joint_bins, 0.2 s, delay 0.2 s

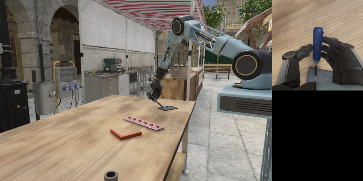R joints 24 56 -16 82 46 26 39, 811 -474 843, 38 -13 -91, -32 -95 0, 25, tips 0 -26 175, 30 23 178, 0 23 178, -30 22 178. Torso joints 514. Base. Camera 82 1012 1177, 51 -84 -16, -86 -52 0

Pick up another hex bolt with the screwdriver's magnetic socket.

127 129 126 127 128 128 131 17 128 128 128 128 128 128 128 128 128 128 128 128 128 128 128 128
